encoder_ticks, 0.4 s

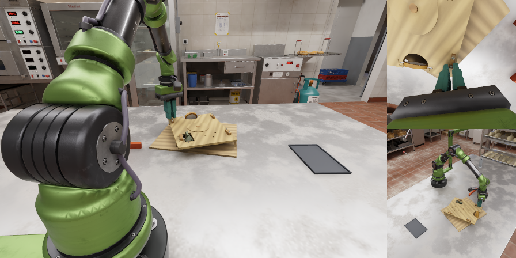R joints 10 44 8 80 -25 67 -56, 506 -50 58, 0 0 -100, -59 81 0, 11. Camera -174 -122 314, 90 -2 -43, -3 -100 -1
2167,2544,2134,2955,1768,2809,1415,11

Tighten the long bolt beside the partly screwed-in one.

2220,2544,2220,2970,1699,2808,1060,11
